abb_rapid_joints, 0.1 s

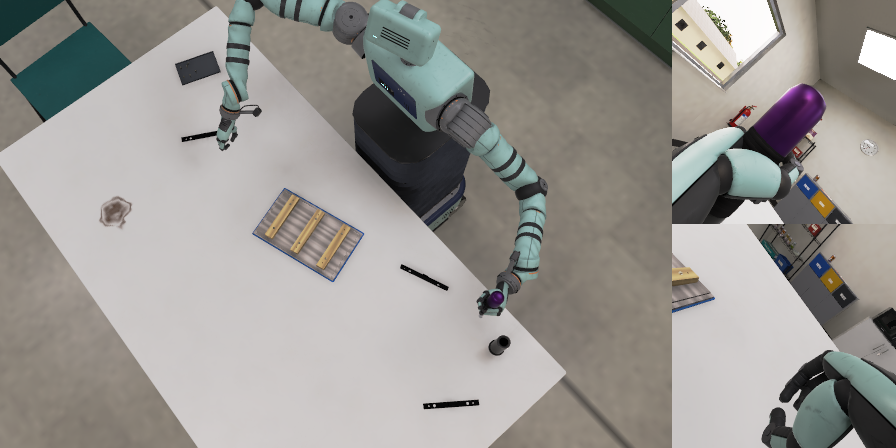R joints 91 81 -101 106 73 -37 59, 550 -295 127, 0 0 -100, 97 25 0, 3, tips 15 28 90, 15 51 92, 6 37 62. L joints -16 44 51 102 125 -30 37, 389 610 328, 84 -52 14, -51 -85 -12, 0, tips 30 -54 86, 16 -28 62, 5 -27 61. Torso joints 220. Base. Camera 830 697 1909, -19 -29 -94, -76 64 -5
T_ROB_R: MoveAbsJ [91.2,80.6,-101.4,106.1,72.6,-37.1,59.4], vmax, fine, tool0;
T_ROB_R: g_MoveTo 2.6;
T_ROB_R: Set_thumb [15.1,28.4,90.2];
T_ROB_R: Set_index [15.4,50.6,91.6];
T_ROB_R: Set_middle [5.6,36.6,61.8];
T_ROB_L: MoveAbsJ [-15.7,43.8,51.5,102.2,125.3,-30.3,37.3], vmax, fine, tool0;
T_ROB_L: g_MoveTo 0.0;
T_ROB_L: Set_thumb [30.5,-54.0,85.9];
T_ROB_L: Set_index [16.2,-28.3,61.6];
T_ROB_L: Set_middle [5.0,-27.3,60.9];
Set_torso [219.7];
Set_base [0.0,0.0,0.0];

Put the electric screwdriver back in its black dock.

T_ROB_R: MoveAbsJ [91.1,80.5,-101.4,106.0,72.5,-37.0,59.4], vmax, fine, tool0;
T_ROB_R: Set_thumb [15.1,29.2,90.3];
T_ROB_R: Set_index [15.4,50.1,91.6];
T_ROB_R: Set_middle [5.6,36.6,61.9];
T_ROB_L: MoveAbsJ [-16.2,46.3,52.1,96.2,123.4,-25.2,35.4], vmax, fine, tool0;
T_ROB_L: Set_thumb [27.9,-63.4,80.1];
T_ROB_L: Set_index [17.5,-38.5,42.9];
T_ROB_L: Set_middle [5.4,-37.3,46.9];
Set_base [0.0,-0.1,0.0];
